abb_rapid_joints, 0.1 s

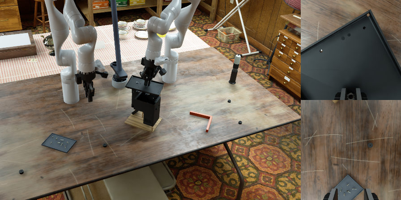R joints -20 14 -28 98 7 70 81, 441 -316 281, 0 0 -100, 100 0 0, 34. L joints 9 29 -47 87 17 68 101, 406 6 265, -1 -12 -99, 38 -92 11, 9. Camera 1738 -633 1211, -73 36 -58, 41 91 5
T_ROB_R: MoveAbsJ [-20.2,13.8,-27.7,97.7,6.7,70.3,81.2], vmax, fine, tool0;
T_ROB_R: g_MoveTo 34.4;
T_ROB_L: MoveAbsJ [9.3,28.7,-46.7,86.8,16.8,68.2,100.8], vmax, fine, tool0;
T_ROB_L: g_MoveTo 9.5;

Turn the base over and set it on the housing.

T_ROB_R: MoveAbsJ [-20.3,13.7,-27.7,97.7,6.6,70.3,81.2], vmax, fine, tool0;
T_ROB_L: MoveAbsJ [13.0,30.8,-46.3,85.5,21.2,71.0,103.5], vmax, fine, tool0;
T_ROB_L: g_MoveTo 0.0;
